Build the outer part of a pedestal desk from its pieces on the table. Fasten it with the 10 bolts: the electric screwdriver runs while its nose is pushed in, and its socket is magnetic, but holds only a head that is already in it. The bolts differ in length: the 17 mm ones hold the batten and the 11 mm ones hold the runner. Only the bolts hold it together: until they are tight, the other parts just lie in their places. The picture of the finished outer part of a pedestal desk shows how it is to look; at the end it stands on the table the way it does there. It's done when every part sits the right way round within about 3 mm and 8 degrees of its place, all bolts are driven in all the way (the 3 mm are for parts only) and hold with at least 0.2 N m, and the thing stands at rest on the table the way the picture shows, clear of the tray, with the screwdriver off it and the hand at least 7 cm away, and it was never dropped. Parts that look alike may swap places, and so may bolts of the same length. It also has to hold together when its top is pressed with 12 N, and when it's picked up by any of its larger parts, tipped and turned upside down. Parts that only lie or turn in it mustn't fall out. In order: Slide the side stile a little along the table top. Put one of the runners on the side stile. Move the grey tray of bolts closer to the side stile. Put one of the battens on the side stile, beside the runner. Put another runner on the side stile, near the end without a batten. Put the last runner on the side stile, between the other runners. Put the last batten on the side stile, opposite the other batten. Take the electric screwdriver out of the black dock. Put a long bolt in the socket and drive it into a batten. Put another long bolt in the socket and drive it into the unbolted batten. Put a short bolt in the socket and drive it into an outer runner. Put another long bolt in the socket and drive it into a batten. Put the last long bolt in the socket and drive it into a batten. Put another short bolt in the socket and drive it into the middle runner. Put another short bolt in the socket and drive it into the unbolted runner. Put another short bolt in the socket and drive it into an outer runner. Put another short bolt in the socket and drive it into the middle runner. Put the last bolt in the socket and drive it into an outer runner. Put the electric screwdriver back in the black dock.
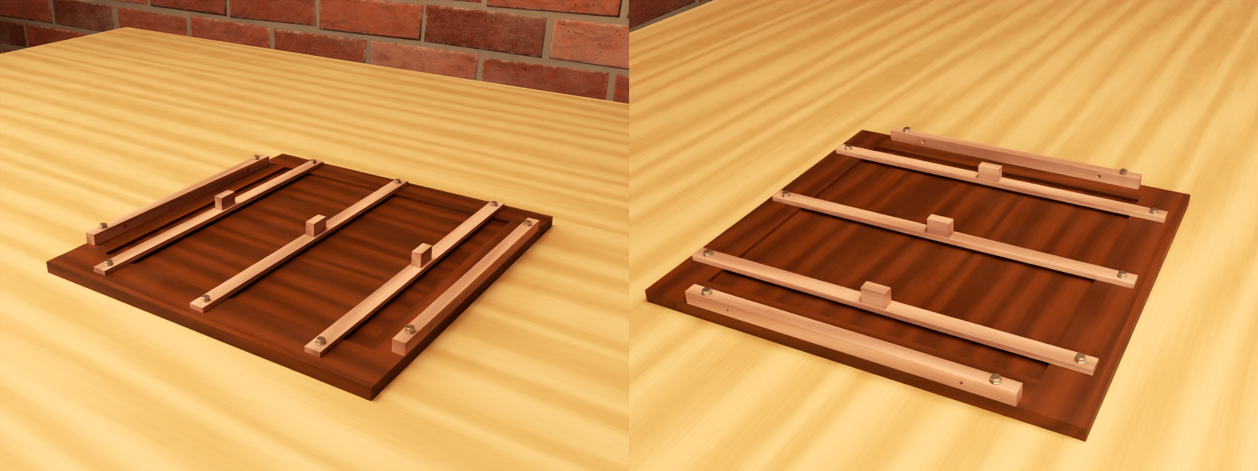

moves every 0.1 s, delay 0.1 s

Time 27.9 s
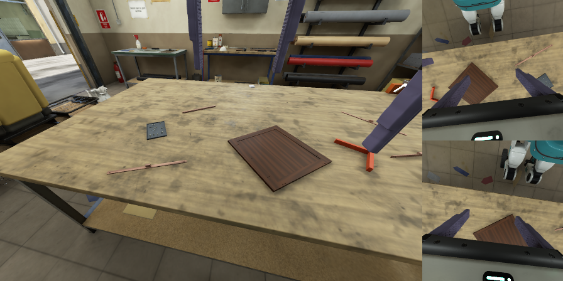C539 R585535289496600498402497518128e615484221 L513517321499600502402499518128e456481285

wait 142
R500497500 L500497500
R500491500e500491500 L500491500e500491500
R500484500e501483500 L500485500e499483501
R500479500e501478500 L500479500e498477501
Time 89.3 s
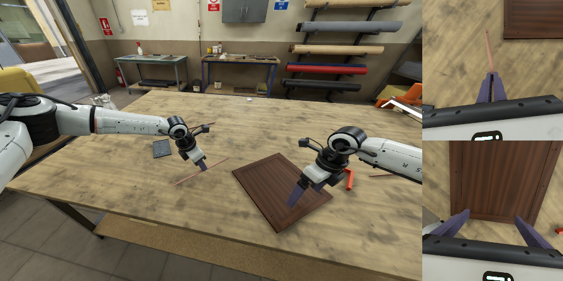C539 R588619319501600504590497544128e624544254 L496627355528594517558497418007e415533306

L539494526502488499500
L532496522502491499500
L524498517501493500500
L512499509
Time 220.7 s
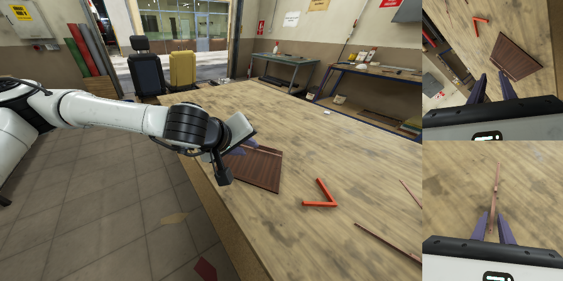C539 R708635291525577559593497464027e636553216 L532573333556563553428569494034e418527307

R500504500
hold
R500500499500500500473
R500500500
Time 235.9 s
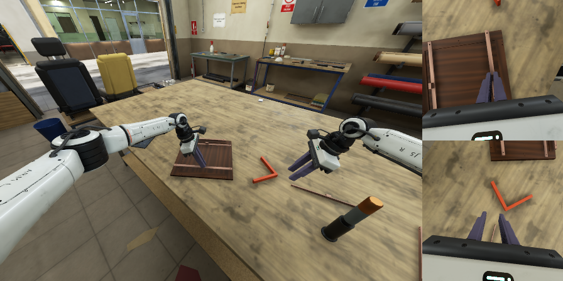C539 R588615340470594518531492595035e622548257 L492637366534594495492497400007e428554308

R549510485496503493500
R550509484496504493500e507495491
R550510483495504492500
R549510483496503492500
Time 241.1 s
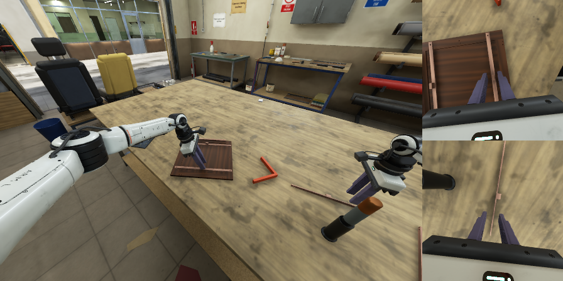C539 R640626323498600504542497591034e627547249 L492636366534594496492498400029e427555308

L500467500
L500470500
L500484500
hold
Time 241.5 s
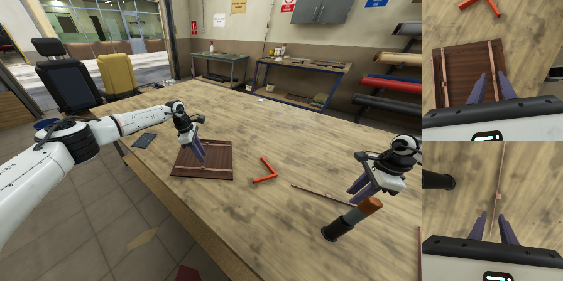C539 R640626323498600504542497591034e627547249 L492623366535594496492499400034e424549308

hold
hold
L500500499
hold
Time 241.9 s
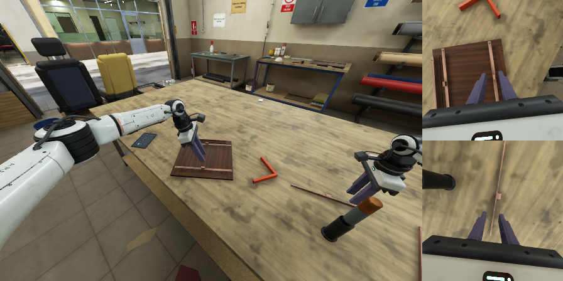C539 R640626323498600504542497591034e627547249 L492623366535594496492498400034e424548308

hold
hold
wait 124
R501506501500500500485
R502518502
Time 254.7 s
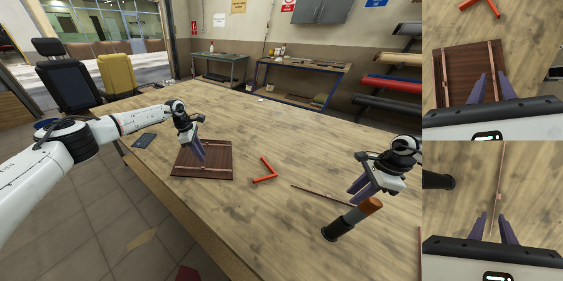C539 R640626323498600504542497591034e627547249 L492623366535594496492498400034e424548308

R502525503
R502521502
R500516501
R500515501
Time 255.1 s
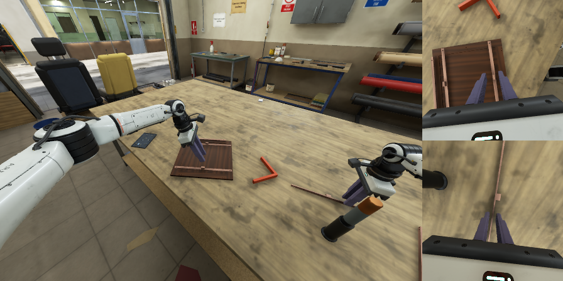C539 R641635323498600504542497591019e625551252 L492623366535594496492498400034e424548308

R500513501
R501506500
hold
hold
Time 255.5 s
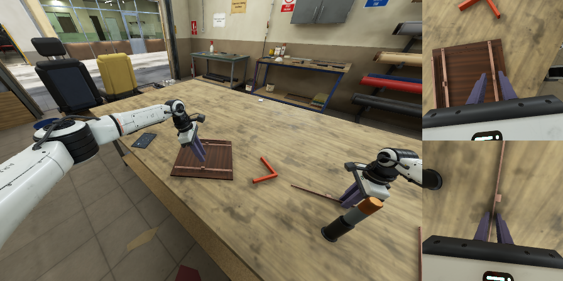C539 R641640324498600504542497591019e623554253 L492623366535594496492498400034e424548308

R500500500500500500481
hold
hold
hold
hold
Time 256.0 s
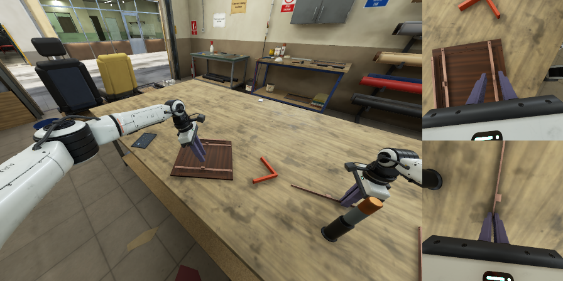C539 R641640324498600504542497591003e624554253 L492623366535594496492498400034e424548308

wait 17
R500499500
R500493501
R498486503501499500500
R487482510502497501500
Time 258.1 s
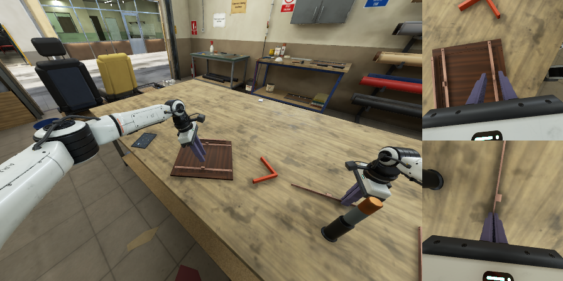C539 R640637324498600504542497591003e624553253 L492623366535594496492498400034e424548308

R475482519504495501500
R465487526506492502500
R460492529507490502500
R456495527507490502500
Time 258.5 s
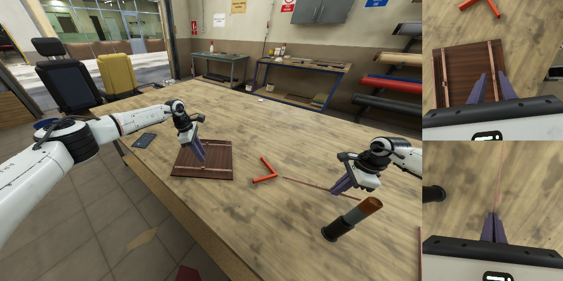C539 R628631333495599511533491594003e624550253 L492623366535594496492498400034e424548308

R454496525508491502500
R452496521508491502500e497498505
R449496518508490502500
R449495514509489502500
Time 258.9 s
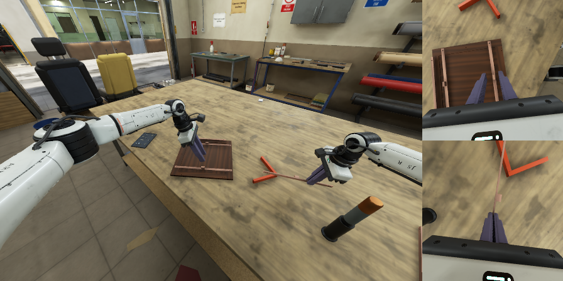C539 R607628343491597522519480596003e621550257 L492622366535594496492498400034e424548308

R451495511509489501500
R451496508509490501500
R449497507509490501500
R448497506509490500500
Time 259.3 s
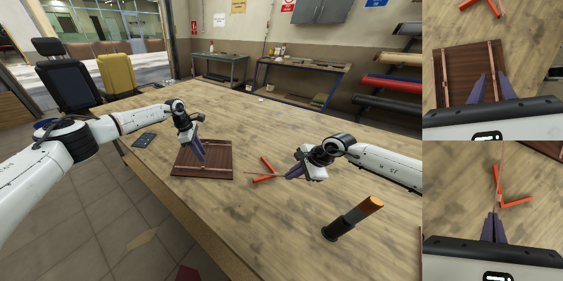C539 R585626347485593533504467594003e620550258 L492622366535594496492498400034e424548308

R448496504509490499500
R448495502510490499500
R448495500510490499500
R449496497509491499500
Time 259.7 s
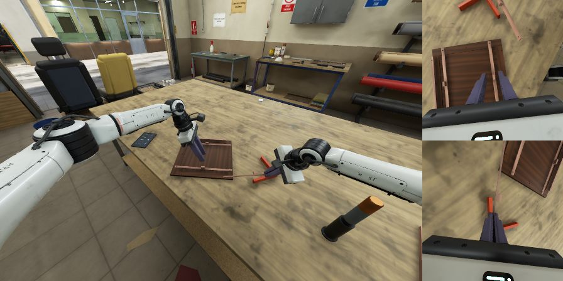C539 R562624348481588544489454588003e617552261 L492622366535594496492498400034e424548308

R448496495509491499500e488503511
R450496491508492499500
R452496487508492499500
R453497485509492498500
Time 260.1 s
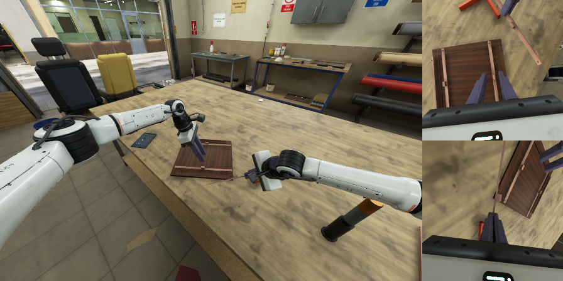C539 R539623344476582552477443579003e612554266 L492623366535594496492498400034e424548308

R455497484509492498500
R462497485508493498500
R472498488506495498500
R484499494
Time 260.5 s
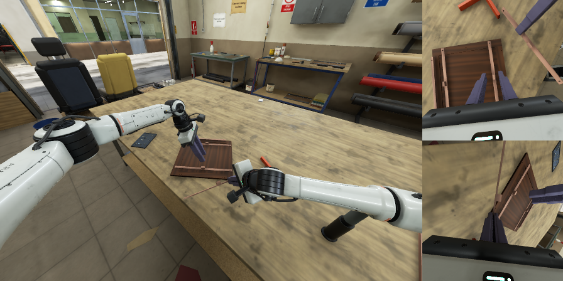C539 R521622337472575560466434568003e606559270 L492623366535594496492498400034e424548308

R495500498501499500500
hold
hold
hold
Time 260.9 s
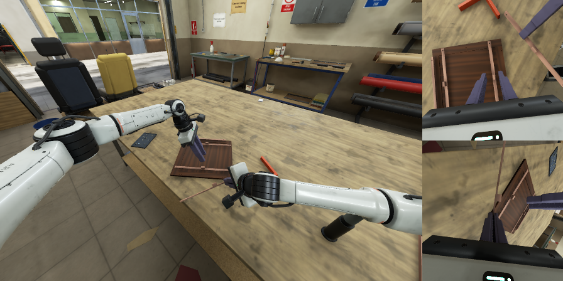C539 R518622336472574561465433566003e604561271 L492623366535594496492498400034e424548308

L501500500 B500500497
R505500500500502500500 L507500500500501500500 B500500485
R515500498500504500500 L518500501500503500500 B500500468
R525500495500505500500 L530500500500506501500 B500500453
R528500494500506500500 L535500499500506501500 B500500442
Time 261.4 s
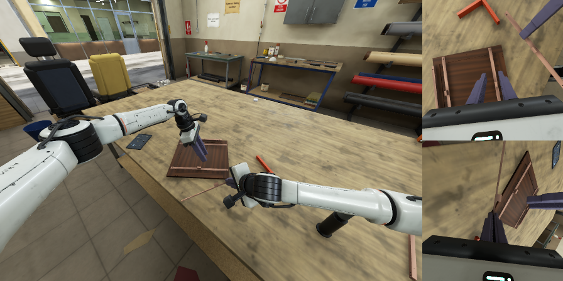C539 R520622335473575561466433566003e607561268 L494623366535593495491498400034e430549310

R524500495500505500500e514496490 L531499499500505500500 B500500436
R516500496500504500500 L520500499501504500500 B500500436
L508500500 B500500442
R496500501500500500500 L496499501501499500500 B500500453
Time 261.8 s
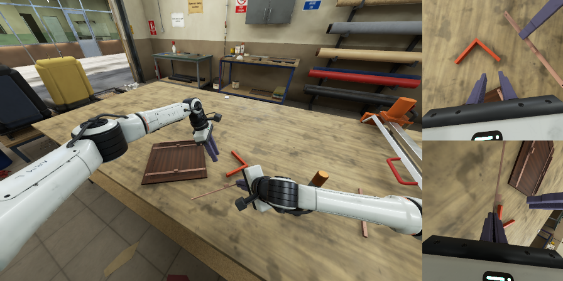C539 R530622333478574563472433569003e613559262 L507622366534594492482498402034e443549312

R487500504500497500500 L483500501500497500500 B500500467
R478500505500495500500 L472500502500495500500 B500500484
R473500506500494499500 L466500501500493499500
R474500505500494499500 L468500500500494499500e467496495
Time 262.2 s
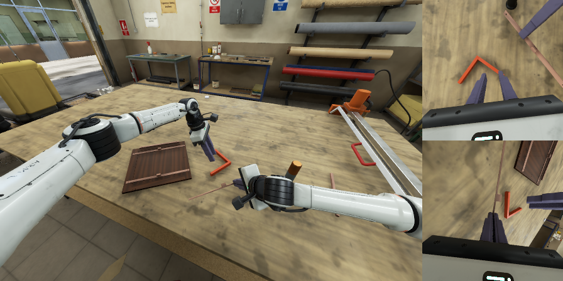C539 R526622334476574562470433568003e608560267 L501622366534594494486498401034e434548310

R483500503500496500500 L479500500500496500500
R493500500 L491500499
R498501500
R498500500 L499500500
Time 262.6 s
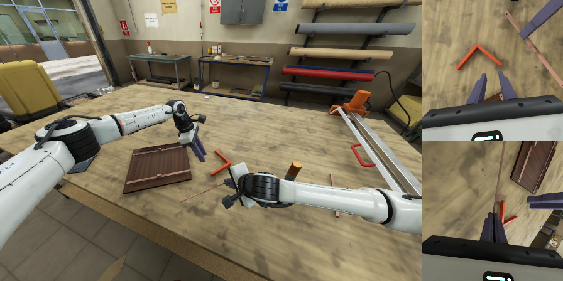C539 R519623336473575561465433566003e603561271 L492623366534594496492499400034e424548308

hold
hold
hold
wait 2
L500499497498498499500
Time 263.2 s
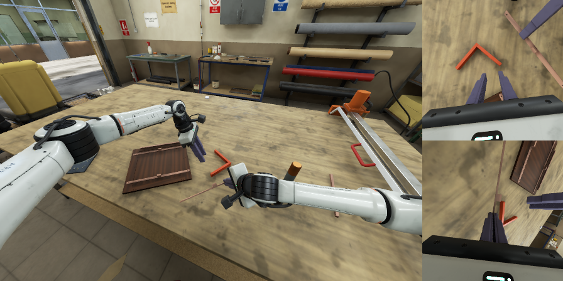C539 R518623336472575561465433566003e603561271 L492623366534594496492499400034e424548308

L501498492493495497500
L501498486488492494500
L502497481483490492500
L502495479480488492500
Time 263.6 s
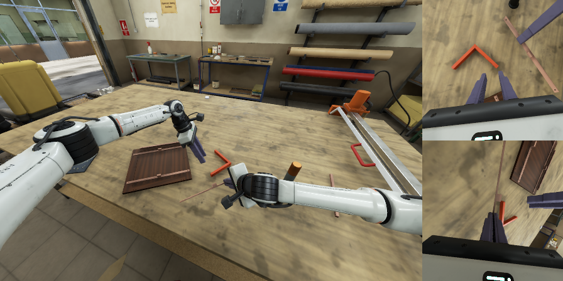C539 R518623336472575561465433566003e603561271 L492623362539591489499489401034e423549308

L503494478478488493500
L502494478478489494500
L502494478477490495500
L502494478477490496500
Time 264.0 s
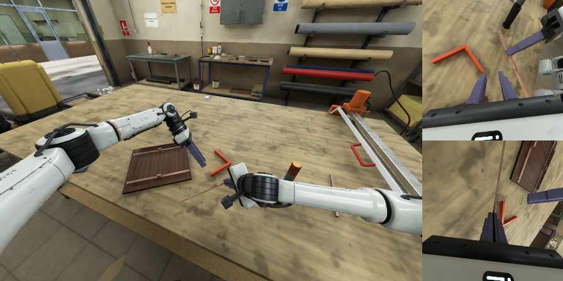C539 R518623336472575561465433566003e603561271 L494620352553579470514457411034e422553307

L503494478477491497500
L502494481479493497500
L502495484483495498500
L501497490489497499500
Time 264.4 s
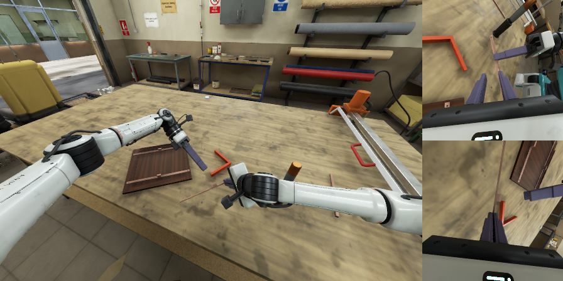C539 R518623336473575561465433566003e603561271 L495616342562563453521429433034e424558306

L500498496495499500500
L500500499
L500500500500500500500
hold
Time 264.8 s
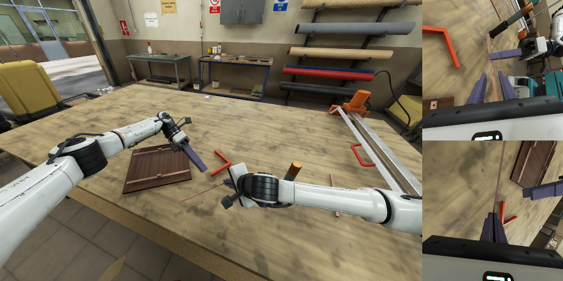C539 R518623336472575561465433566003e603561271 L496615339564557449523422442034e425559306

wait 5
L500501499500500500503
L503504497
L507507494500500500494
L511510491
